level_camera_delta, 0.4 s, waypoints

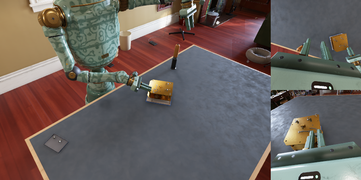R 95 751 833, 92 35 -15, -15 -2 -99, 11. L 345 424 1051, 31 94 -13, -66 12 -74, 33. Base. Camera 866, 0 68 74, 100 0 0

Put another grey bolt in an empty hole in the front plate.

R499497500500500499489 L500500500500499501500 B500500500
